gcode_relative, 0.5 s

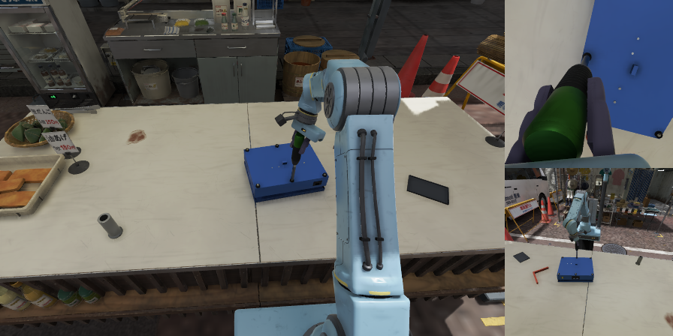R 624 7 254, -19 27 -94, 83 56 -1, 30. Base. Camera 21 180 775, 69 -4 -72, -6 -100 0

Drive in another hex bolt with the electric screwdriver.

G91 G1 X-0.3 Y-0.7 Z1.0 A0.0 B0.3 C-0.5 S0.1
